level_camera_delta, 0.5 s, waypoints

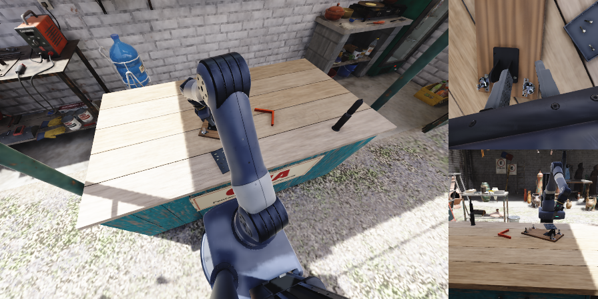R -63 570 582, 33 93 15, 12 12 -99, 36. Base. Camera 1469, 0 82 57, 100 0 0

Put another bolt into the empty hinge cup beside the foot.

R507524416508477441500 B500500500
